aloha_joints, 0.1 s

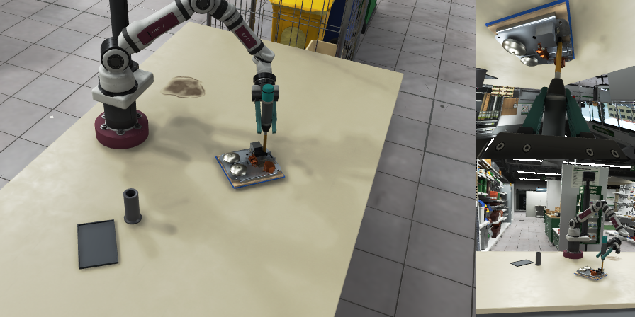R joints -33 51 90 -87 84 117, 468 62 893, 37 -77 -53, 91 40 5, 33. Camera 786 -1160 1820, -24 73 -64, 93 36 7
[-0.581, 0.882, 1.565, -1.525, 1.458, 2.042, 0.41]

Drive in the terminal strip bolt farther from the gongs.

[-0.555, 0.827, 1.648, -1.507, 1.347, 2.126, 0.00]
